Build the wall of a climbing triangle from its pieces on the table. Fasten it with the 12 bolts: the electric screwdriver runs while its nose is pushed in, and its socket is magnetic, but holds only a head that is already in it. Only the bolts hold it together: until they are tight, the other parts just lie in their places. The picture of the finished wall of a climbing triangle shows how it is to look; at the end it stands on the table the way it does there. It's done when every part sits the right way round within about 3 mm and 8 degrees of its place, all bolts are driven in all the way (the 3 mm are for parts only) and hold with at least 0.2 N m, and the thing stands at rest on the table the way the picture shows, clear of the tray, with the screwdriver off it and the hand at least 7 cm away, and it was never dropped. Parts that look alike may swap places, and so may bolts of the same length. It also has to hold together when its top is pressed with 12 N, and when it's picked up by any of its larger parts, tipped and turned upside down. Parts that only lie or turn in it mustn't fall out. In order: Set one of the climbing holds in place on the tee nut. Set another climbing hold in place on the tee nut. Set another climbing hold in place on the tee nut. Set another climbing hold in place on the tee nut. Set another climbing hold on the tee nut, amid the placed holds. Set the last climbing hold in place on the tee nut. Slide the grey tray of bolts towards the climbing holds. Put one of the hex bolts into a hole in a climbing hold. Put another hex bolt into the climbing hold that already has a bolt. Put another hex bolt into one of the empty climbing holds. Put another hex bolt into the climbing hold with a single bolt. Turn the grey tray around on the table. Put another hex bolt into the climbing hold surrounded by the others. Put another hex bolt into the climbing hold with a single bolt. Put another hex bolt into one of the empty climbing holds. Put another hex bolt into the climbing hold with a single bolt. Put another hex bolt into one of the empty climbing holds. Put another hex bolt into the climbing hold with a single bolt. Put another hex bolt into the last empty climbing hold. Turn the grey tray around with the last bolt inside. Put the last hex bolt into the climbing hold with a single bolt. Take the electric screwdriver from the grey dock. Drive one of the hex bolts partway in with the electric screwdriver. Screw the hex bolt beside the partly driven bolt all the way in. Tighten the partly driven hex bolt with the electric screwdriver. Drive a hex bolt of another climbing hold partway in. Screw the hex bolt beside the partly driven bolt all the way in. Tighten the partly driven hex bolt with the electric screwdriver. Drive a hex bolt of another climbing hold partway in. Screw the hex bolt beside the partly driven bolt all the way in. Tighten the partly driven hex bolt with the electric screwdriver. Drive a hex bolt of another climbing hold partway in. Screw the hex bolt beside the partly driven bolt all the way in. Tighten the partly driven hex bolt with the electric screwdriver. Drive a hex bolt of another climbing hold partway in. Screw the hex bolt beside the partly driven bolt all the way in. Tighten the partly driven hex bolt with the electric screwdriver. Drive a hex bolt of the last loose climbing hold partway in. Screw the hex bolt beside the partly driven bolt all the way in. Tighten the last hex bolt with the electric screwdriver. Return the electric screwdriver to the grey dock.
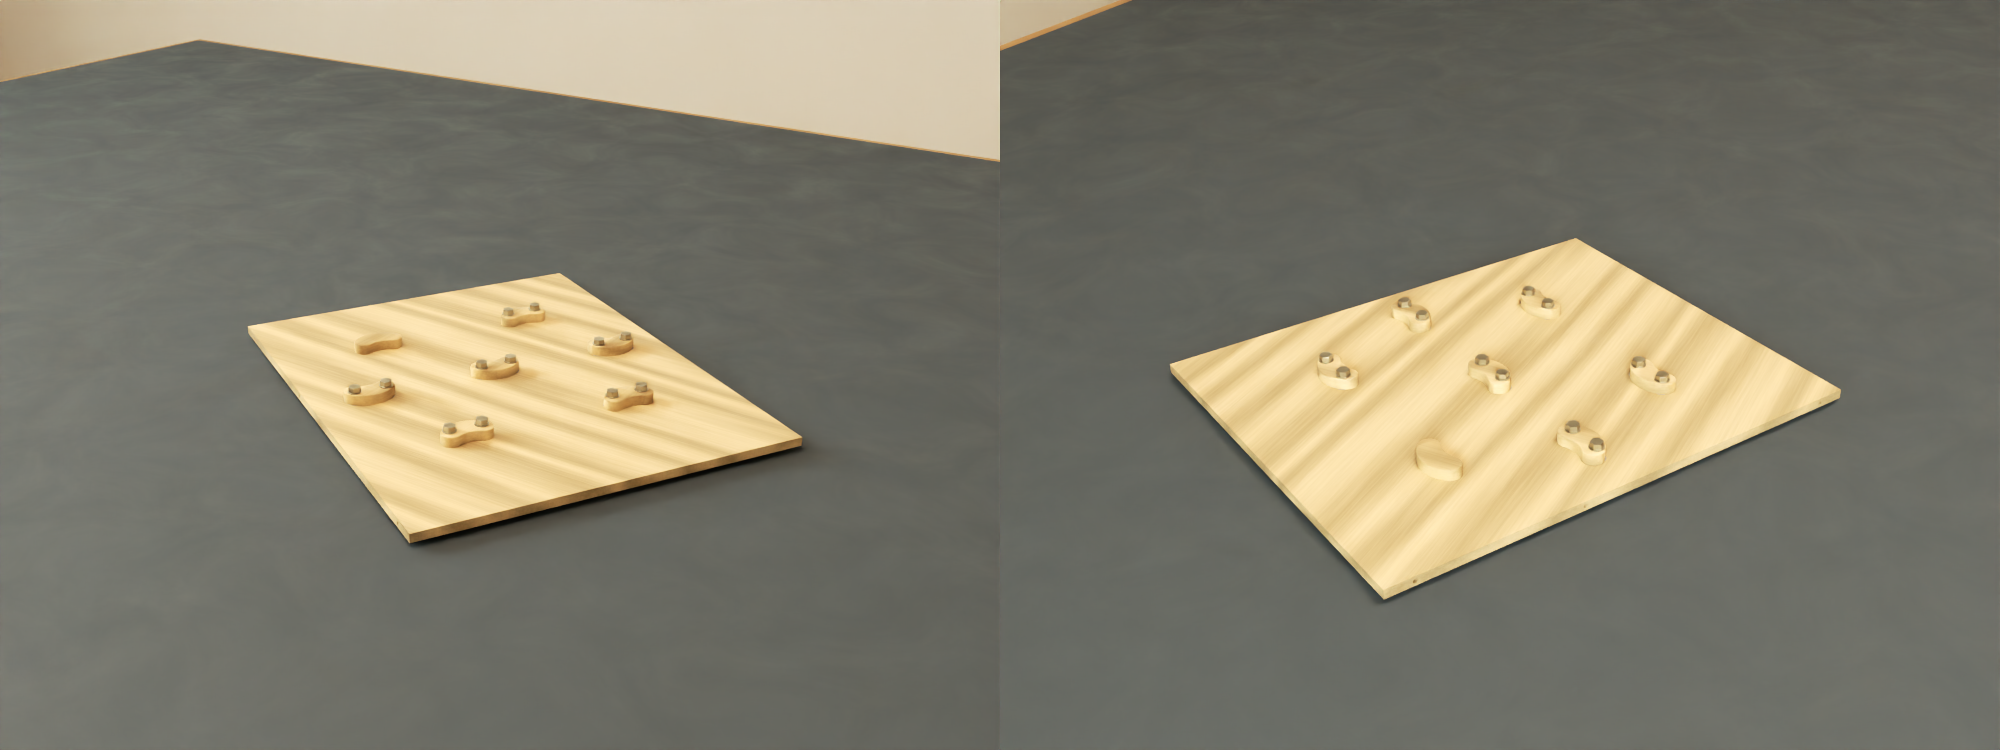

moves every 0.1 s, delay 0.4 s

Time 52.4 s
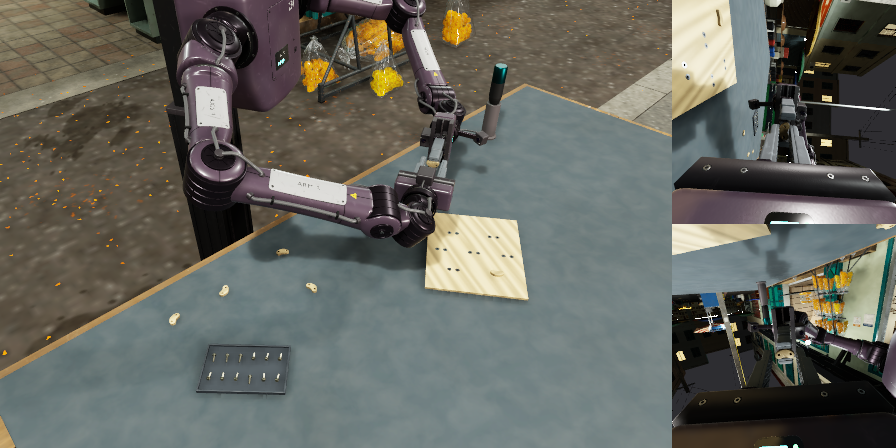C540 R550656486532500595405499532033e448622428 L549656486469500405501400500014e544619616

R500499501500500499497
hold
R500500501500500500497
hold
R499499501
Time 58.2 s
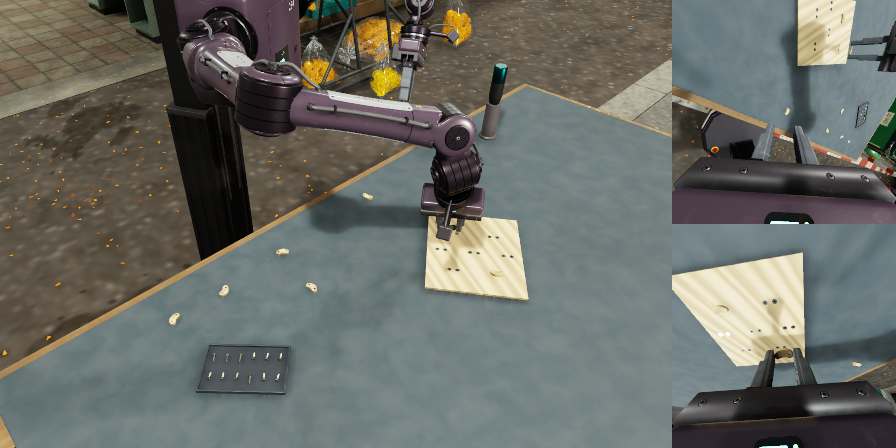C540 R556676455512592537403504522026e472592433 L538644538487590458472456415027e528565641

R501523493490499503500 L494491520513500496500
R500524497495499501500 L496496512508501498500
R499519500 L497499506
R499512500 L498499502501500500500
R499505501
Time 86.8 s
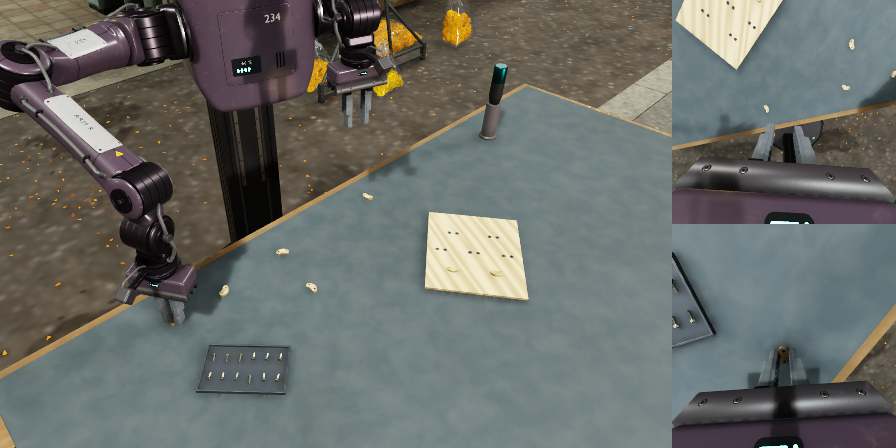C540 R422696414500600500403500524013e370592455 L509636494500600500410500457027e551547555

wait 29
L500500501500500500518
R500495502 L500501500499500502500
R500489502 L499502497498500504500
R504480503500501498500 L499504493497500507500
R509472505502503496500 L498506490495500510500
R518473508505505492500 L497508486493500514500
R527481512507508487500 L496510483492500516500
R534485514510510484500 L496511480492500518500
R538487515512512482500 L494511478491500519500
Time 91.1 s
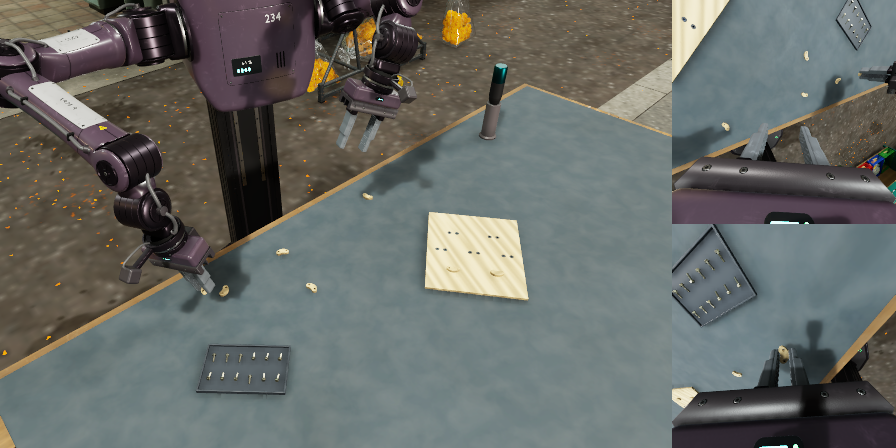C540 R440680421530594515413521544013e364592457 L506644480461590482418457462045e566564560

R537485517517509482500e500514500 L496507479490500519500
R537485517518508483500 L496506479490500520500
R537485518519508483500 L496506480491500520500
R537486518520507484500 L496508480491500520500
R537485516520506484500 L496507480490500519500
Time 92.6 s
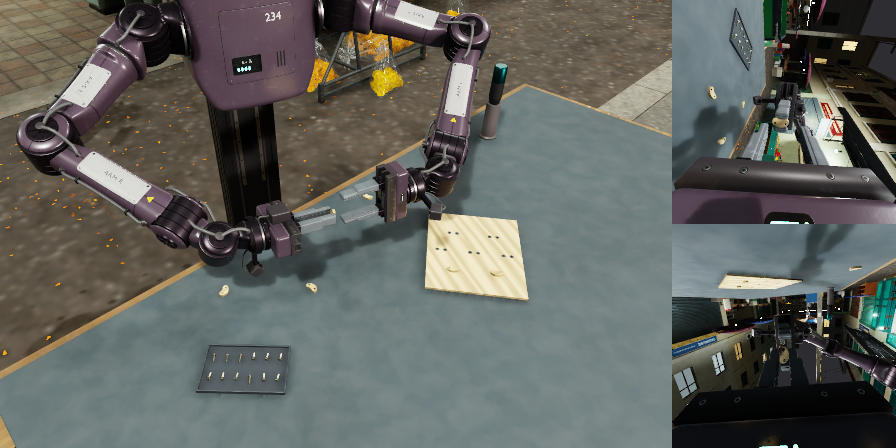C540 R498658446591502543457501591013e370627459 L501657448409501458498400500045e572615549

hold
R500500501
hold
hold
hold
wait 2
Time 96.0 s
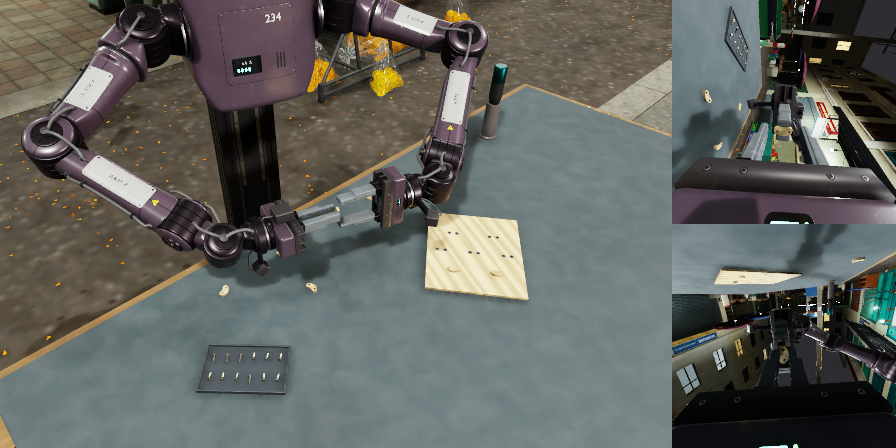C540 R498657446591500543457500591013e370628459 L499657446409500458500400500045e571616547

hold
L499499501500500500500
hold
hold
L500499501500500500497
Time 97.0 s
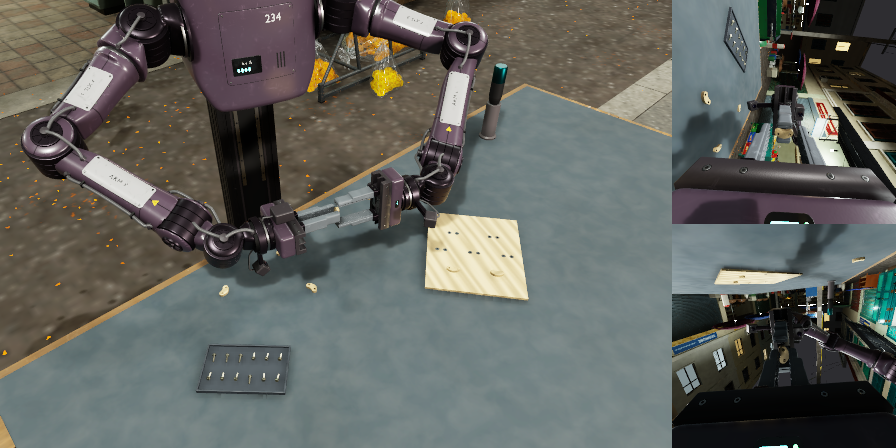C540 R498657446591500543457500591013e370628459 L498657446410500457500400501039e571617546

L500499501500500500497
L500499501
L500499501500500500497
hold
L499499501500500499497
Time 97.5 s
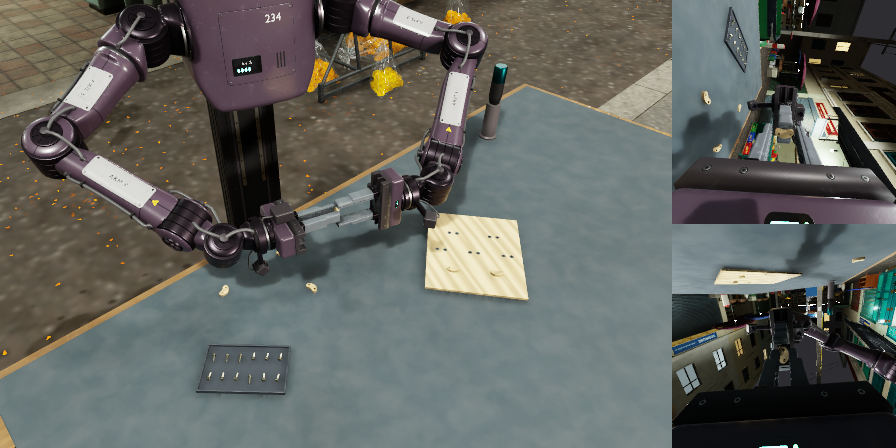C540 R498657446591500543457500591013e370628459 L498658446410500457500400501030e571617546

hold
hold
L499499501499500500497
hold
hold
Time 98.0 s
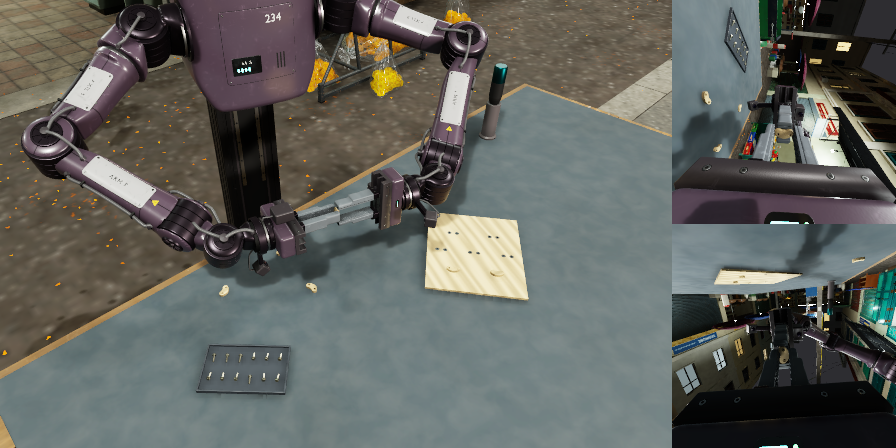C540 R498657446590500543457500590013e370628459 L498657446410500457499400501026e571617546

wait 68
R500499501500500500513
hold
hold
hold
hold
L500500501
R497500500 L502500502
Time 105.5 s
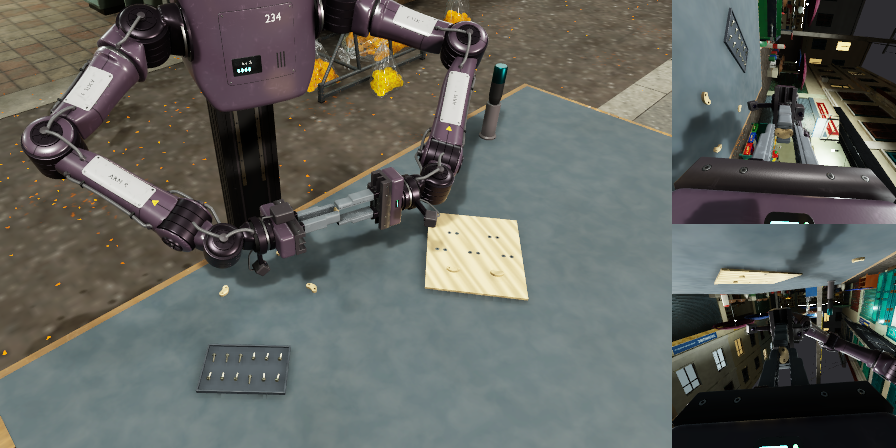C540 R498657446590500543457500590013e370628459 L498657446410500457499400501026e571617546

R492500497 L506499503e500498499
R486501495499500501500 L511499505502500500500
R481503493495500504500 L516500506506500500500
R479505494491500507500 L518502507511500499500
R478509495486499510500 L520504507517499498500
R477514496482498514500 L521506506521498497500
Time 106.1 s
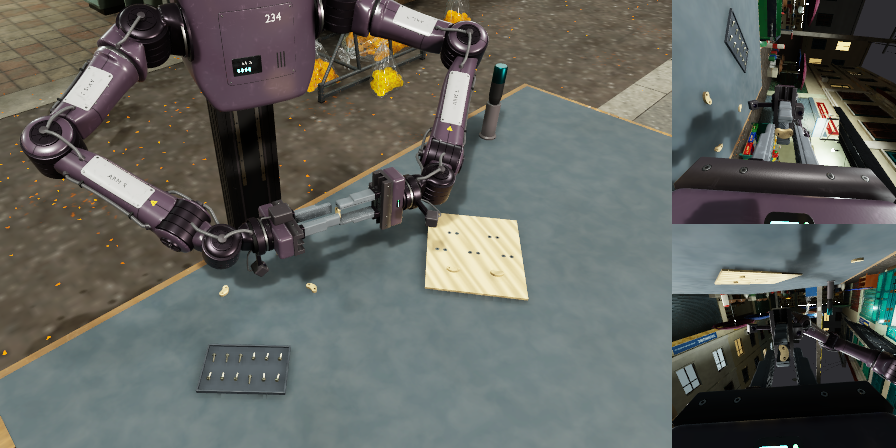C540 R497657446590500543457500590026e370628459 L499658446410500457499400501026e571616547

R475516496479497516500 L523507507523497496500
R474517496479496517500 L524507508525496497500
R474516496479494517500 L523507508525495497500
R474515496480493517500 L522508508525494496500
R475515496481492518500 L522508508525493496500
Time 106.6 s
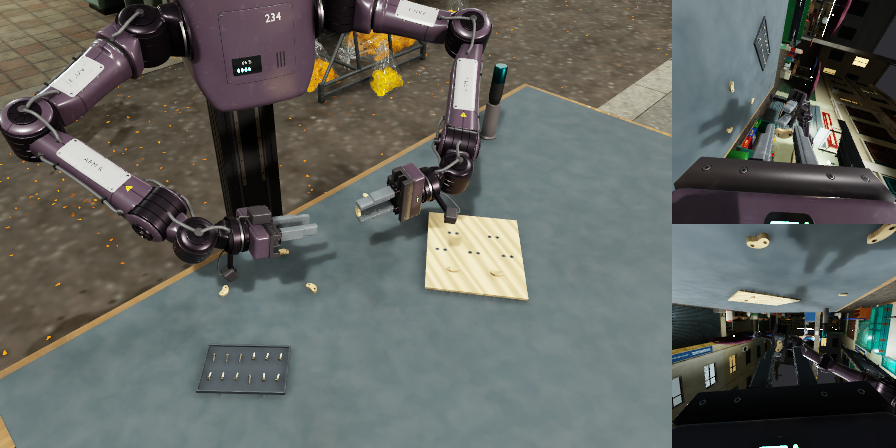C540 R486662442588523541456512589026e363617459 L510660449411513457497403476026e573610552

R474515496481492518500 L523508508524492496500
R473514495481491518500 L524508508523491496500e499484496
R472513495482490519500 L524508508523490495500
R473513495483489519500 L524508507523489495500
R472514494485488520500 L525508507522488495500
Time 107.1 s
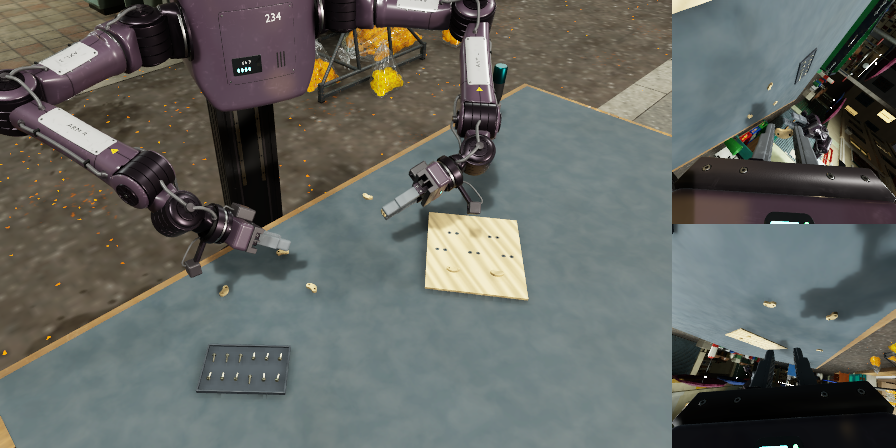C540 R471671439570563533440528575026e361604459 L523664453417538460497425434026e575602555

R472512494486488520500 L525506507521487494500
R473511495486488520500 L524507508521486494500
R475511495488489519500 L524507508520485494500
R478512496491491516500e522491493 L525507507519484493500
R483518498493493512500 L524506507519483493500e494489489
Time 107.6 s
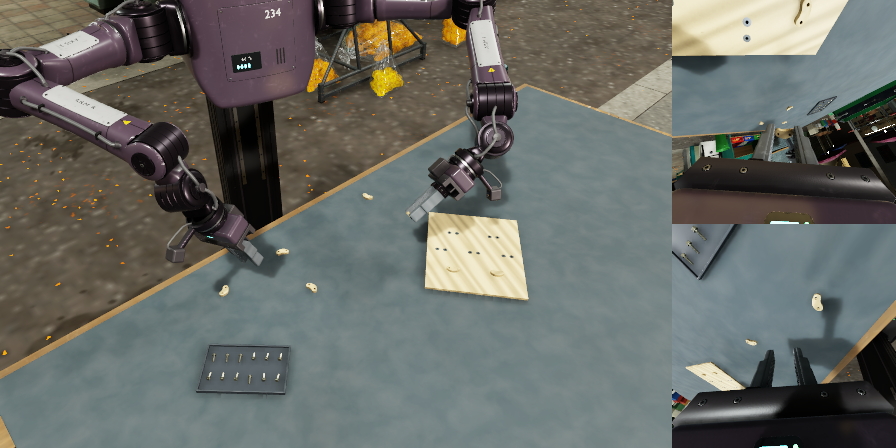C540 R456679436537591518417524551026e365595456 L537669457428561466509460409026e575594554

R489521499495495509500 L523505507518483493500
R494518500498497505500 L522504506517482493500e496497488
R497513501 L522506507516481492500
R499507501 L523507509515481492500
L524505509514481491500
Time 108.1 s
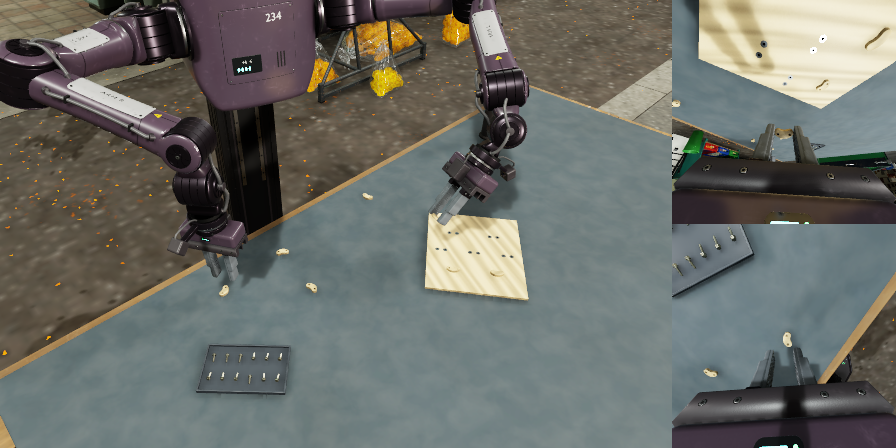C540 R444687433505600502405504531026e374591453 L551673461445580474536494407026e573589552

L524506508513480491500
L524506507512480490500
L525505508512479490500
L525503507511479490500
L525504507509479489500
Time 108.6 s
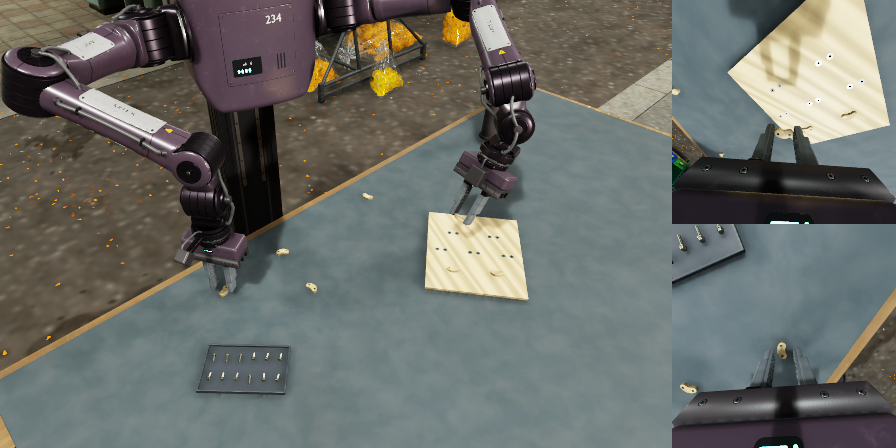C540 R442693433500600500404500528026e377593452 L564676465465592484567512427026e571587547

L523505507507481489500
L519510507506484491500
L514515506504487493500
L508521505502492495500
L504522503501496497500
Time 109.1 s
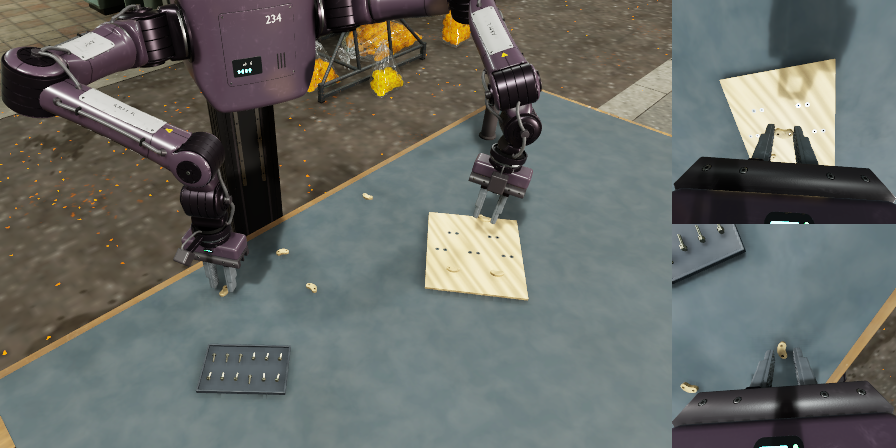C540 R442693433500600500404500528026e377593452 L579680469490599496594508466026e569587541

L501519501
L499513499
L499505500
hold
hold
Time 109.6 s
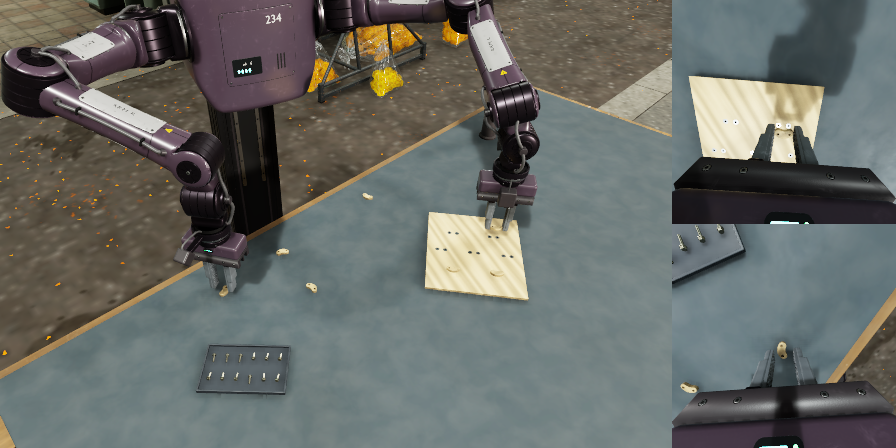C540 R442693433500600500404500528026e377593452 L585689471500600501598500483026e568591538

L499499501
hold
hold
hold
hold
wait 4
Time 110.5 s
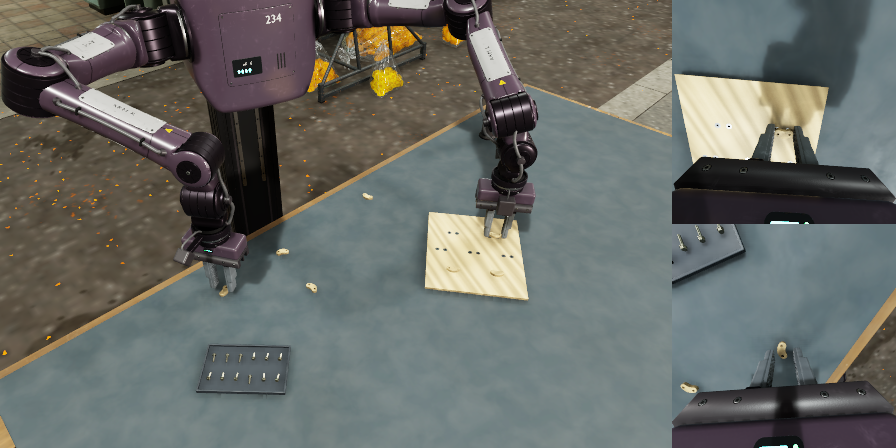C540 R442693433500600500404500528026e377593452 L585693470500600501598500483026e568593537

hold
hold
hold
hold
hold
hold
hold
hold
hold
L498501502
L498502503500501500500
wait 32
L499499501499500500514
hold
hold
hold
hold
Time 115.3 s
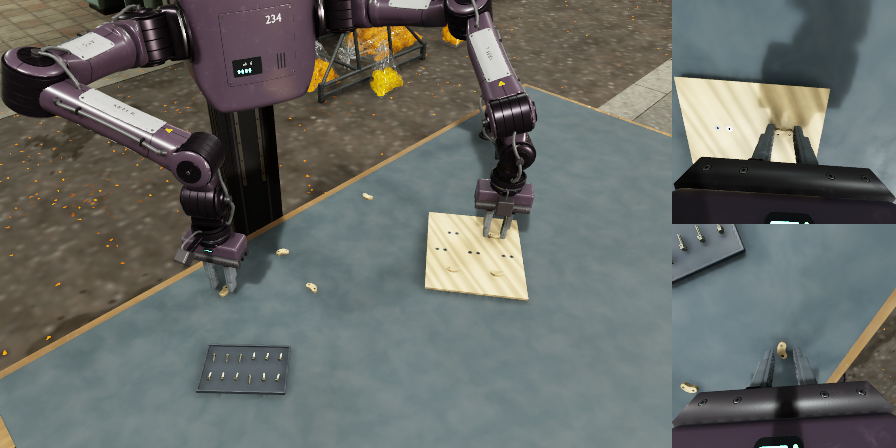C540 R442693433500600500404500528026e377593452 L585693471500600501598500482026e568593537

hold
hold
R500501499 L499497501
R500503497499499500500 L499493501
R500504497 L499486501
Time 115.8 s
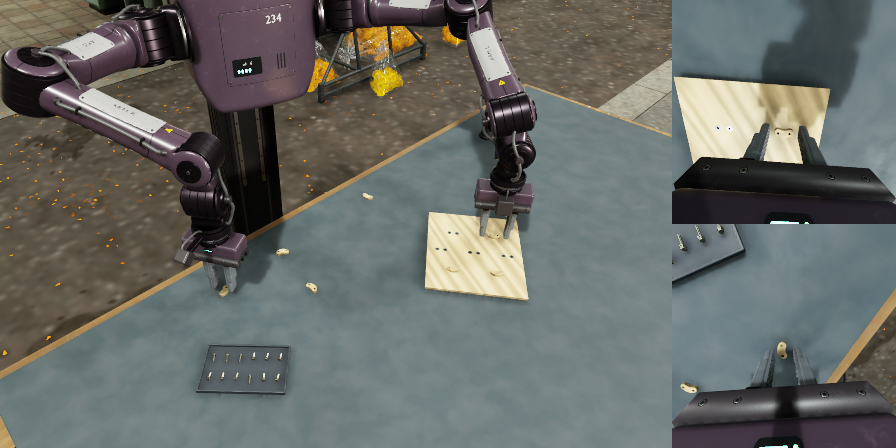C540 R442693433500600500404500528026e377593452 L585693471500600500598500482040e568593538

R499505499500499500500 L499481500
R499504501 L499482500
L499487501
L500493501
L500497501
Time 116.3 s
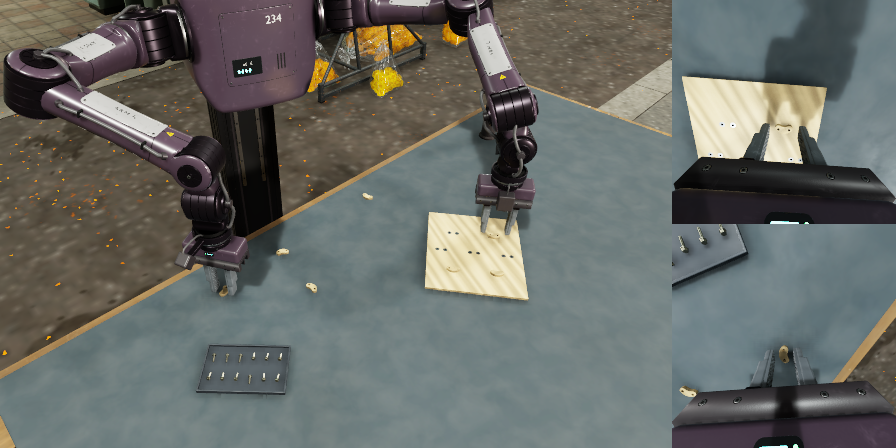C540 R442695431500600500404500527026e378594451 L585688471500600500598500482040e569591539

hold
R499499500500500500497
hold
hold
hold
hold
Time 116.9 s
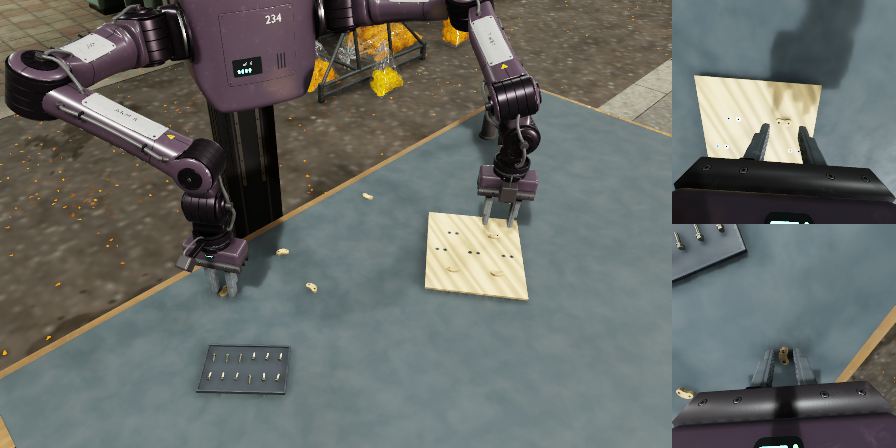C540 R442695431500600500404500527026e378594451 L585685470500600500598500482040e569590539

R500499501500500500497
hold
R499500501499500500497
hold
R499499501500500500497
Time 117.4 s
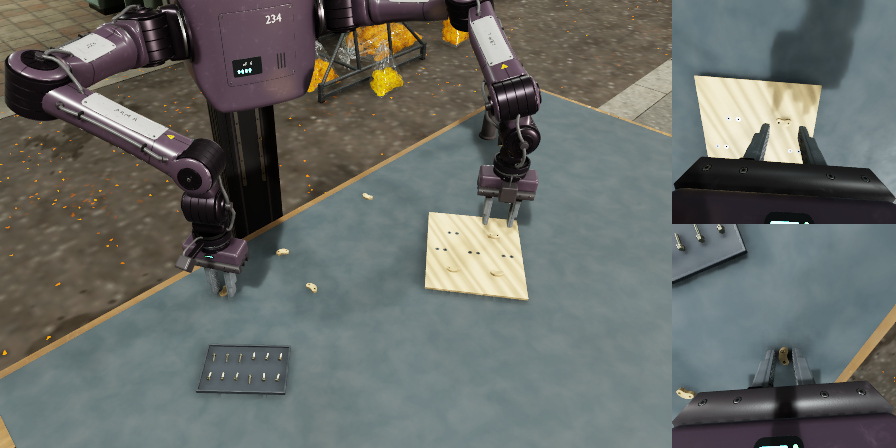C540 R442695431500600500404500527020e378594451 L585685470500600500598500482040e569590539

hold
R500499500500500500497
hold
R499500501500500500497
hold
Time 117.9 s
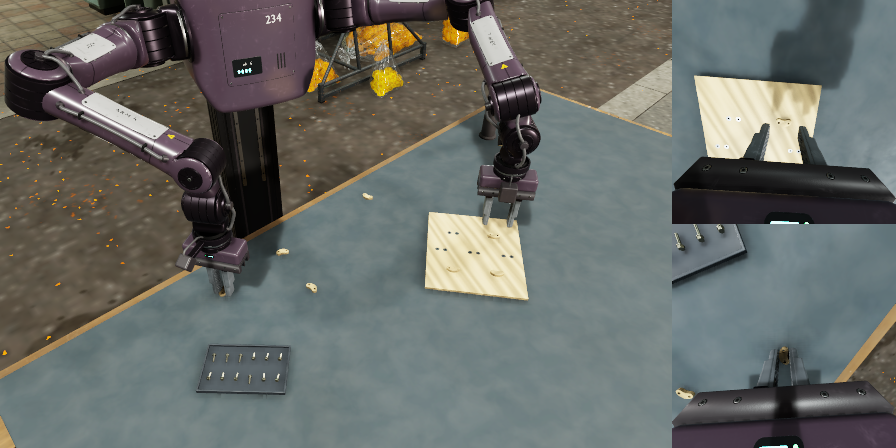C540 R442695431500600500404500527014e378594451 L585685470500600500598500482040e569590539

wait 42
R500497501 L498498501500500500504
R500492501 L494498501499502502500
R500484502500501499500e499491501 L489497501498505504500
R501474503501503498500 L483496501496507507500
R504470505503506495500 L477494501495510509500
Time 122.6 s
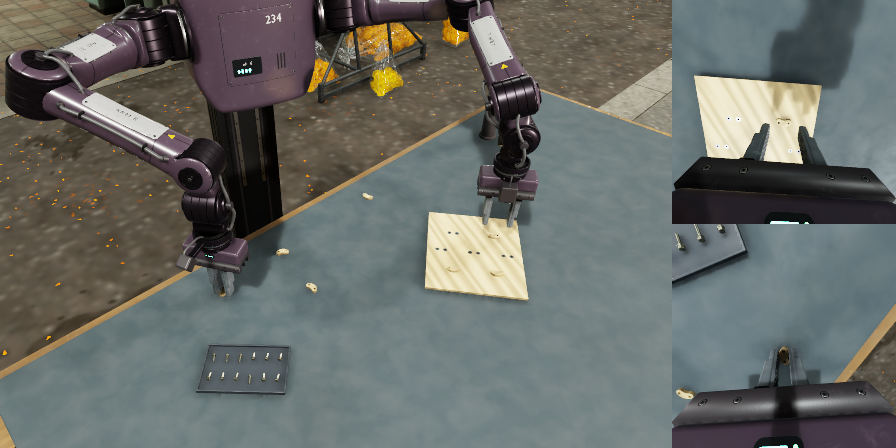C540 R442695431500600500404500527013e378594451 L585685470500600500598500482040e569590539

R509477507505511492500 L471492500493512511500
R514485509507515489500 L468490498491513512500
R516490511509518488500 L467491498491514513500
R517492513510520487500 L466491499490515513500
R518492513512520487500 L465491499488514513500
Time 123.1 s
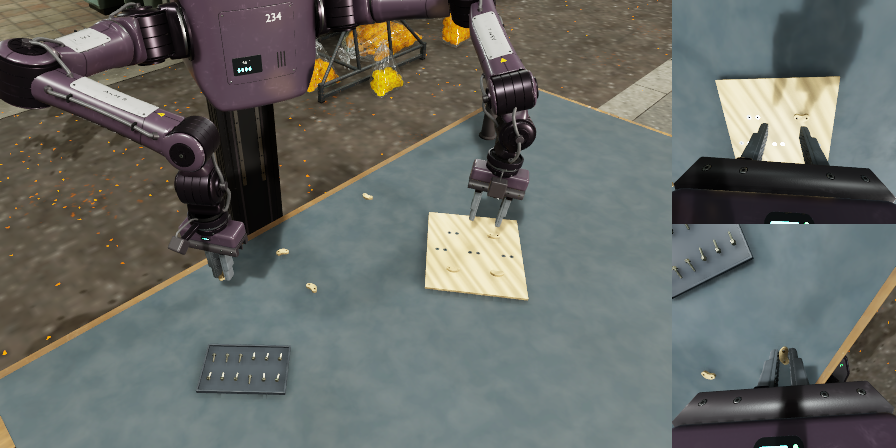C540 R444684433505600502406504534013e375590453 L576683470488599494594510468044e570589543

R518490512513519487500 L465490499487513512500
R519490511514519488500 L466489499487513512500e503504513
R519490511516518488500e491509505 L466489499487513512500
R519489511517517488500 L466490498486513511500
R519488511517517489500 L466490497484512511500
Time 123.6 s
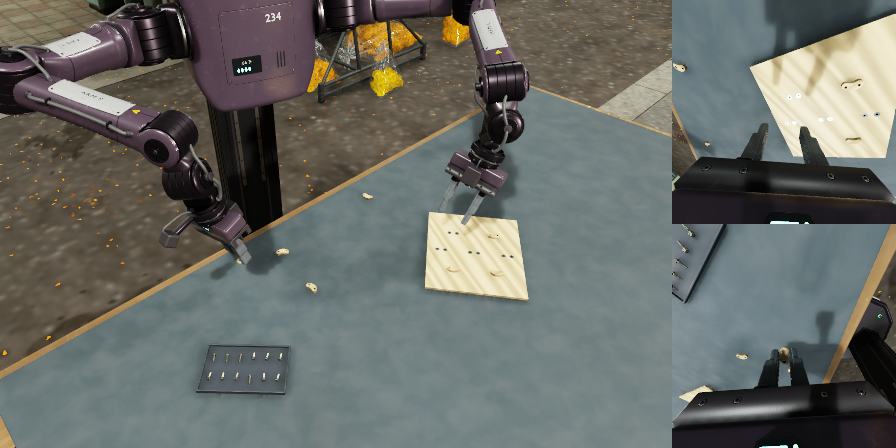C540 R454679439531594515426514566013e366594456 L558678469462591482578522442044e574592553

R519489513518516490500 L466490498484511511500
R519489514519515490500 L466489498484510510500
R519489513520514491500 L465488498483509510500
R519489511521514491500 L466488499482509510500
R518489511522513491500 L468488499482509510500
